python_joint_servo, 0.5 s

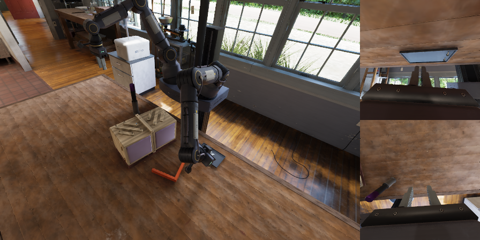R joints 20 18 3 86 -21 71 -11, 452 -399 291, 0 0 -100, 0 -100 0, 36. L joints 1 74 -49 66 1 86 -40, 387 417 55, -76 11 -64, -20 -98 7, 6. Torso joints 534. Base. Camera 900 605 725, -59 -47 -65, -65 76 5
right.servo_j([0.347, 0.315, 0.060, 1.497, -0.371, 1.245, -0.190])
right.gripper.move(0.036)
left.servo_j([0.015, 1.293, -0.849, 1.155, 0.022, 1.497, -0.691])
left.gripper.move(0.006)
torso.move(0.534)
base.move(0.000, 0.000, 0.000)

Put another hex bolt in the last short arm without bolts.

right.servo_j([0.348, 0.316, 0.060, 1.498, -0.371, 1.242, -0.190])
left.servo_j([-0.249, 0.877, -0.796, 1.546, 0.100, 1.237, -0.793])
left.gripper.move(0.000)
torso.move(0.535)
